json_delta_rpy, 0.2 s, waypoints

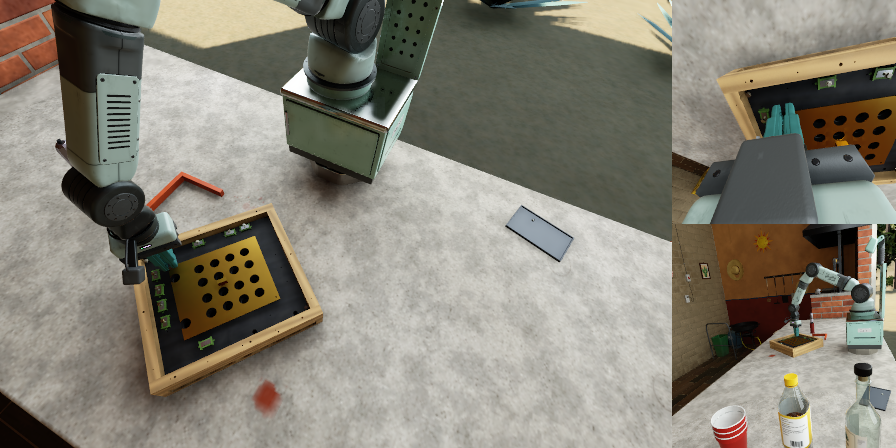R 496 -160 69, -1 -2 -100, -80 60 -1, 6. Camera 604 231 644, -51 -19 -84, -44 89 6

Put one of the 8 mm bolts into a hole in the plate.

{"arm": {"position": {"x": 0.3, "y": 0.9, "z": -0.8}, "grip": 0.00}}
